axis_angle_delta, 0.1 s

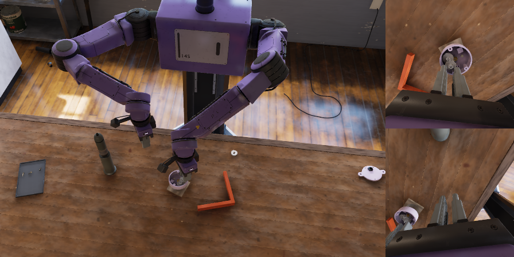R 440 -167 866, 0 1 -100, -86 -50 -1, 15. L 539 -4 831, 0 0 -100, -82 -57 0, 16. Base. Camera 1179 113 1923, -61 -9 -79, -14 99 0

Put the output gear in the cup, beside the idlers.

right position: 0.0 0.0 0.0; rotation: 0.27 0.96 -0.08 0.1
left position: -0.6 0.8 1.8
base: 0.0 0.0 0.0
